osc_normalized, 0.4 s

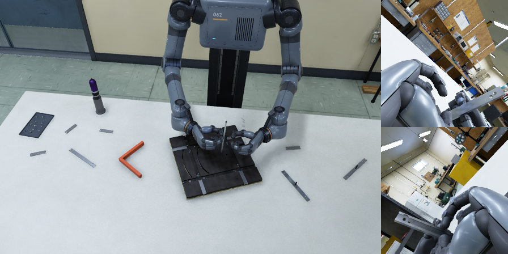R 529 1 140, -1 100 9, 100 1 -1, 2, tips 17 32 108, 25 56 109, 6 44 69, -13 41 61. L 533 28 129, 0 -100 0, -100 0 0, 12, tips 18 -27 108, 26 -66 109, 6 -44 75, -13 -40 67. Base. Camera 1376 -25 1087, -68 -9 -73, -12 99 0

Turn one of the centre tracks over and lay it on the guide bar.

[0.000, 0.000, 0.000, 0.000, 0.000, 0.000, 1.00, 0.000, 0.000, 0.000, 0.000, 0.000, 0.000, 0.000, 0.000, 0.000, 0.000, 0.000, 0.000, -0.001, 0.009, 0.000, 0.000, 0.000, 0.000, 0.74, 0.000, 0.000, 0.000, 0.000, 0.000, 0.000, 0.000, 0.000, 0.000, 0.000, 0.000, 0.000, 0.000, 0.000, 0.000]
